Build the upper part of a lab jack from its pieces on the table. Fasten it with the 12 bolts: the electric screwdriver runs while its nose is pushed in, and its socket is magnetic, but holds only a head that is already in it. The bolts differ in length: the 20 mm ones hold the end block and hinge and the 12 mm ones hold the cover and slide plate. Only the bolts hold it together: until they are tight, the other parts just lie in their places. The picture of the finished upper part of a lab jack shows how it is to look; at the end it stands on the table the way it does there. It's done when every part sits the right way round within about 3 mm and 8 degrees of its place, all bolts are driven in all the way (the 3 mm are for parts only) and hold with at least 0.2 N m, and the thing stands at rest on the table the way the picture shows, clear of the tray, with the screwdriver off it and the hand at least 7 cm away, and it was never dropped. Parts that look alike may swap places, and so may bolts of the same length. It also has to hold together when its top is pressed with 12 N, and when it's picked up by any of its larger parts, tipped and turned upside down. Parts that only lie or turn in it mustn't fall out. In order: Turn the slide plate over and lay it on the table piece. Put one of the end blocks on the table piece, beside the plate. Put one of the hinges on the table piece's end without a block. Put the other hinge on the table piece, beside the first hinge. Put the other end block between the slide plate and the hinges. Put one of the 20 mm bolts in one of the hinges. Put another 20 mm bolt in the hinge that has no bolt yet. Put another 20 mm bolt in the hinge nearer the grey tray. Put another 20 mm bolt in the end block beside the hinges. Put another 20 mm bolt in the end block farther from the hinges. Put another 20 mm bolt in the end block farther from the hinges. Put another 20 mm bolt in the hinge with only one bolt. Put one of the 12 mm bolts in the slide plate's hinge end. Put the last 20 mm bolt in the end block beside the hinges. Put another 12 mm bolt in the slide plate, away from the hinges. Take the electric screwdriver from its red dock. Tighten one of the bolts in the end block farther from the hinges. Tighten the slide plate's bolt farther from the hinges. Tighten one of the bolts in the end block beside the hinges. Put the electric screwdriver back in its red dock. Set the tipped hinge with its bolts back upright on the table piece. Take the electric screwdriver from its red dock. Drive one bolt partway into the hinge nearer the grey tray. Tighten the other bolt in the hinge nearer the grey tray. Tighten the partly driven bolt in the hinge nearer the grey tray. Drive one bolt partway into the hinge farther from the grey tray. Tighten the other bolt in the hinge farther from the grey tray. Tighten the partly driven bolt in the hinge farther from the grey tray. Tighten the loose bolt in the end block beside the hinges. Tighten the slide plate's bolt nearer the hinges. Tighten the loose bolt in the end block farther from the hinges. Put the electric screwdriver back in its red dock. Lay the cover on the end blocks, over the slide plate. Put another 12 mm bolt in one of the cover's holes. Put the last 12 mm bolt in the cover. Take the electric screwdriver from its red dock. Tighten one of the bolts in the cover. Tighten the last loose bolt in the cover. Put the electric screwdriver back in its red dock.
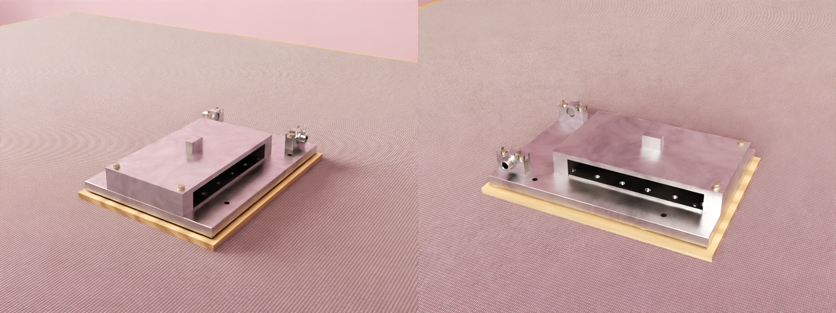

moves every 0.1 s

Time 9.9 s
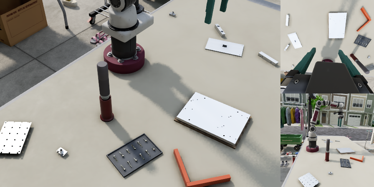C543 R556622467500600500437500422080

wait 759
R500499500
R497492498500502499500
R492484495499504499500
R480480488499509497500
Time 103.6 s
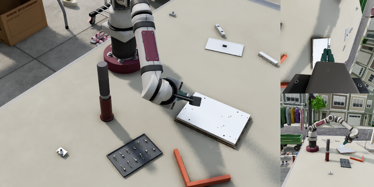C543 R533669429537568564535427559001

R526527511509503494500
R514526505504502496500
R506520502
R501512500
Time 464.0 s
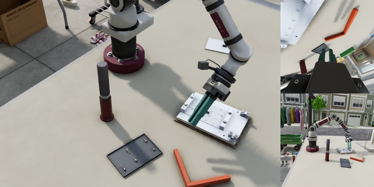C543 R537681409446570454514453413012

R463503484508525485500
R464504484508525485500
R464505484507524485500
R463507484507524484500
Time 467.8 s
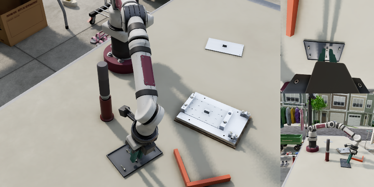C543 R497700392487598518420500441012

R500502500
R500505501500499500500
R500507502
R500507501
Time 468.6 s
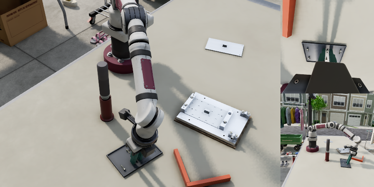C543 R497703392486598518420500440012

hold
hold
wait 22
R500497500
R499491501
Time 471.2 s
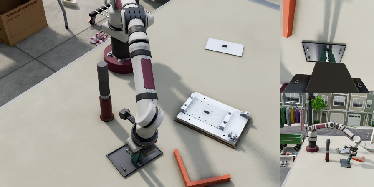C543 R497703392486598518420500440006

R501484505500497500500
R506481513500492500500
R512481523500486500500
R519486535501480501500
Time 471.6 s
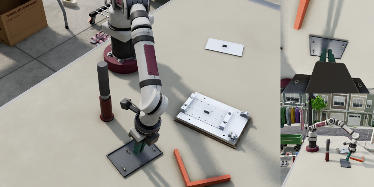C543 R500696397485598515427499431006

R523491544501475501500
R524495548502473500500
R524499548502473500500
R524505548502474500500
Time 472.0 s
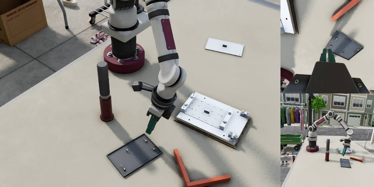C543 R509693416479598508457498410006

R522511543501477500500
R517518531501483500500
R511520519502490499500
R505518509501495499500
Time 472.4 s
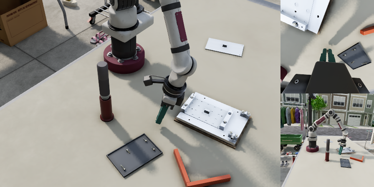C543 R516700429477597504482499402006

R502512504
hold
R500501500
hold
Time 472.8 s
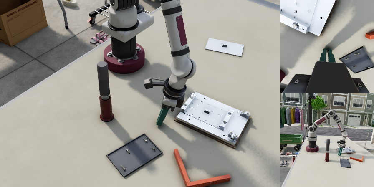C543 R516703430478598503483499401006

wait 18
R500501500
R500504500500500500514
R500504500500500500508
hold
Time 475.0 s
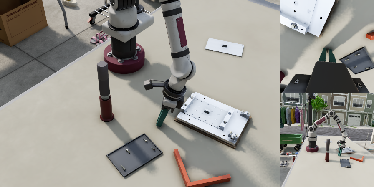C543 R516704430478597503483499401016

hold
hold
R500496500500500501500
R500490499500500502500
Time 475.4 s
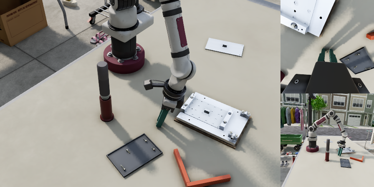C543 R516703430478597503483499401014

R500489499501500508500
R499492500503500517500
R499496500504499524500
R499498500505499528500
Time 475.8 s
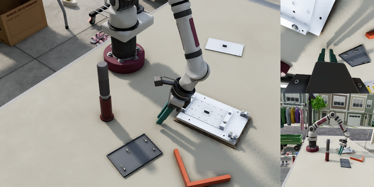C543 R516700430458590506484499401014

R499499500505499529500
R499499500505499528503
R499501500504499524500
R499503501502499519500
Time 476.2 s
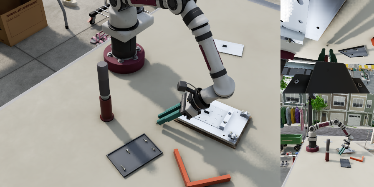C543 R516699430427567511485500401015

R499504501501499512497
hold
hold
R500500500
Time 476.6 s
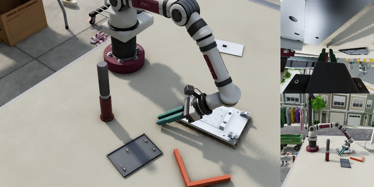C543 R515700430420559511486500401012

hold
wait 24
R500502500
R500505500
R500506500
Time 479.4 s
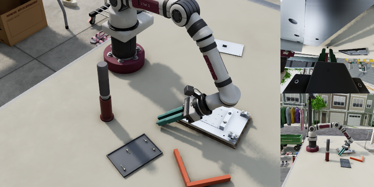C543 R515701430420559511486500401012

R501505500
R501504500
R500502500
hold
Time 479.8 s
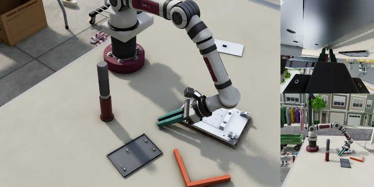C543 R516702430420559511486500401012

R500500500500500500488
hold
hold
hold
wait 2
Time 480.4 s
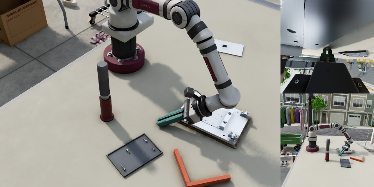C543 R516702430420559511486499401006

hold
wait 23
R500499500
R500493500
R501486500500500499500
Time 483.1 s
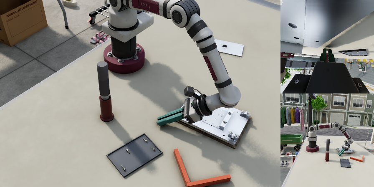C543 R516700430420559511486500401005

R506477501500500496500
R512472501499500492500
R524475503497500483500
R534481505496500476500
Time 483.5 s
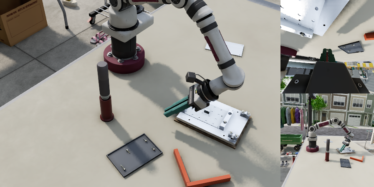C543 R521691431429570509487499401005

R539486505495500472500
R540490504495500470500
R540493503495500470500
R540496503495500470500
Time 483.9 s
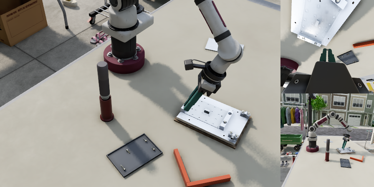C543 R540687433467594501487497401005

R540498503495500470500
R540500504495499469500
R539501504495499469500
R538502504495499471500
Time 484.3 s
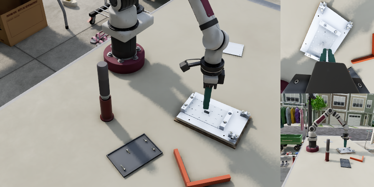C543 R557687435509599494486495401005

R533503503495499475500
R527505502496500479500
R520506501497500483500
R515508500498500487500
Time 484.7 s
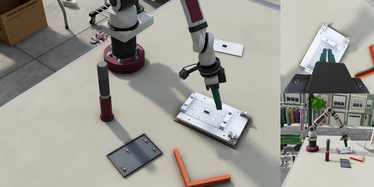C543 R567689436536593489485494401005

R510512500498500492500
R505516500499500495500
R502516500
R500512500
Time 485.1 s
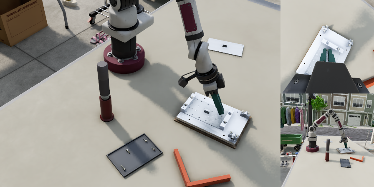C543 R569695436542590488485494401005

R500506500
hold
hold
R500500500
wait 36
R500502500
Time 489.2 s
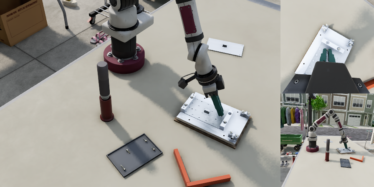C543 R569696436542590488485494401005

R501503499
R501503499
R500502500
R500502501
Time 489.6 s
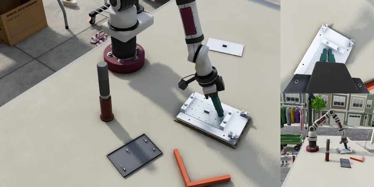C543 R570697435542590488485494401005

R500502500
R500502500
R500502500
R500502500
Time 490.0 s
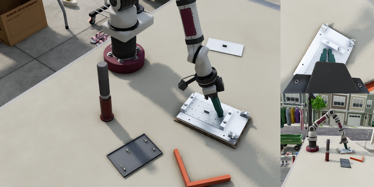C543 R570698436542590488485494401005

hold
hold
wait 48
R500500500500500500514
R500500500500500500506
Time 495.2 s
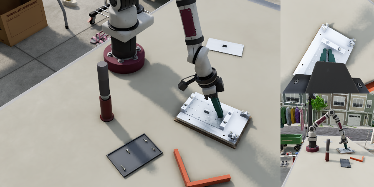C543 R570698435542590488485494401005

hold
hold
hold
hold
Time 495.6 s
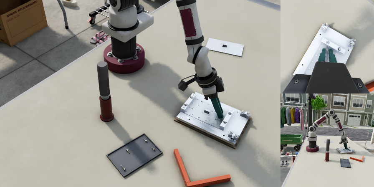C543 R570698435542590488485494401011

R499497500
R496491501
R491486500502504500500
R485484497505511500500
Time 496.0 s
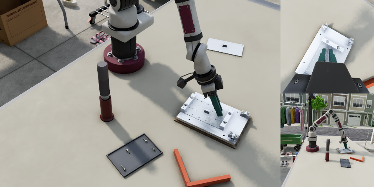C543 R568695435542590488483495402011

R481486493509519500500
R479490488512524500500
R478494486513527500495
R478496485512528500500
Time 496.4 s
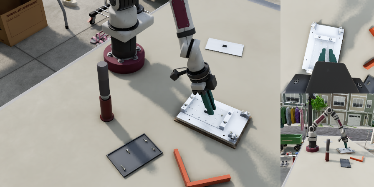C543 R559690431538592489453509412010

R478497486512528500500
R478496485512529501500
R478496485511529501500
R479497485511529501500
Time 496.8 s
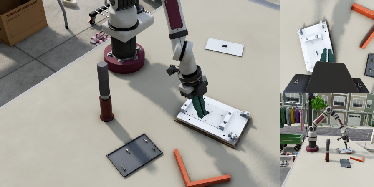C543 R550689425533594490422522442003

R479497485510529501500
R479497486510529501500
R480497486510529501500
R479498486509529501500
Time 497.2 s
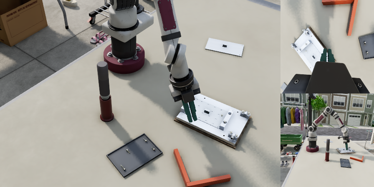C543 R541687419529595492405527483003

R479499486509529501500
R479499486509529501500
R479500486508529501500
R480500486507529501500
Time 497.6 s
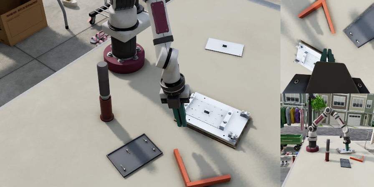C543 R532687414524597494407525526003

R480500486507530502500
R480500487508530502500
R480500487507530502500
R480501485506530502500
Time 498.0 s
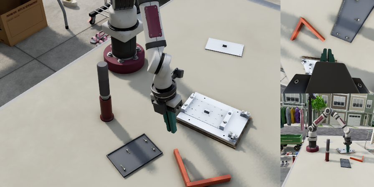C543 R524687408519598495427518566003

R480501484506530502500
R479501485506530502500
R479502486505530502500
R479502486504530502500
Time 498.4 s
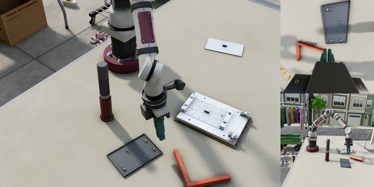C543 R516687402515599497462509592003

R479503486504530502500
R479502485504530503500
R480503485504530503500
R479504484503530503500
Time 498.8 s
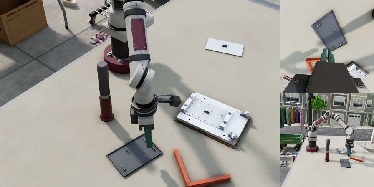C543 R507688396510599498504501600003

R479505485503530503500
R479505485502530503500
R479506486502530503500
R479508486502530503500
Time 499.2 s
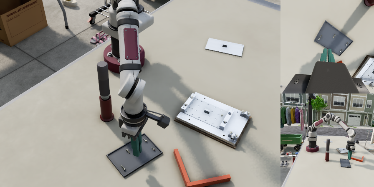C543 R498691389505600500546498589003

R479511486501530503500
R480514486500528503500
R484517489500523503500
R489519493500515502500
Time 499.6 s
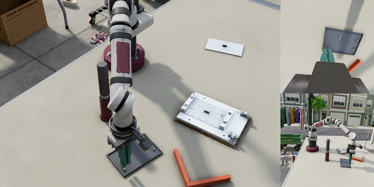C543 R490696384501600501577499564003

R495516495500508501500
hold
hold
R500500500
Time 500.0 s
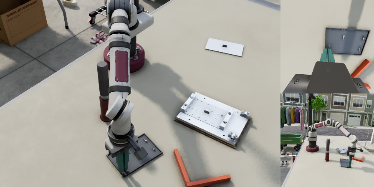C543 R489700382501600501582499558003

hold
hold
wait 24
R500501500
R500503500
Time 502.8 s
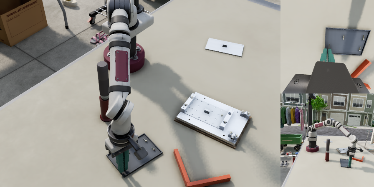C543 R489701382500600501581499558003

R500504501
R500504501
R502503502
R505501504
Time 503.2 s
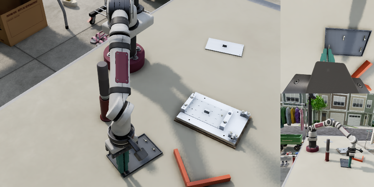C543 R489702383500600501581499558003

R508501506
R509501507
R507500506
R503498503500500500500
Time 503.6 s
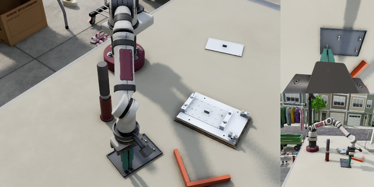C543 R492702386500600500581499558003

R500496500500500500508
R500496500
R500497500
hold
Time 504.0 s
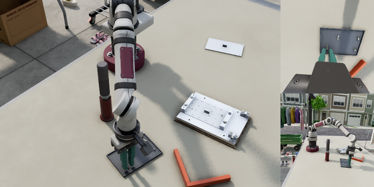C543 R492701386500600500581500558011

hold
hold
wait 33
R500500500500499501500
R500501500503495503500
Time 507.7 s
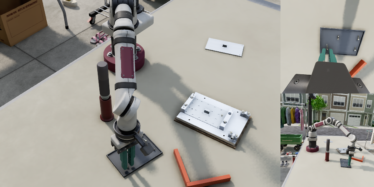C543 R492700386499600501581500559011

R500502500505492504500
R500502500506492504500
R500503500505493504500
R500506499
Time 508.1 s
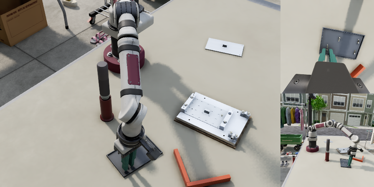C543 R492702386493599508574500568011

R500508499
hold
hold
R500500500500500500488
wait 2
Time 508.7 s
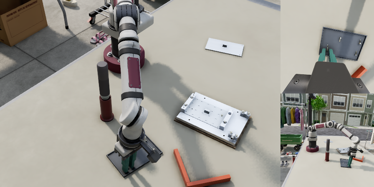C543 R492703386493599508574500568011

hold
hold
hold
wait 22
R500494500
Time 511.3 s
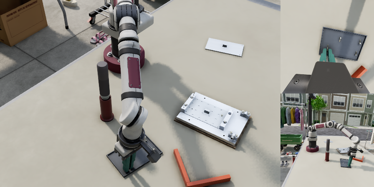C543 R492703386493599508574500568006

R500486499
R502476501500499499500
R507468504500497497500
R519467511500492490500
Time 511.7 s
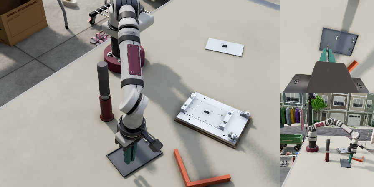C543 R494694386495600507572499569006

R531472519500487483500
R540478524500484479500
R543484526500483477500
R544487527500482476500
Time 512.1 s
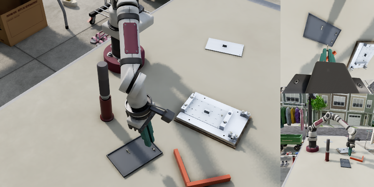C543 R511684396523597508550481584006

R544488527500481475500
R544490526500481475500
R544492526500481475500
R544494525499481475500
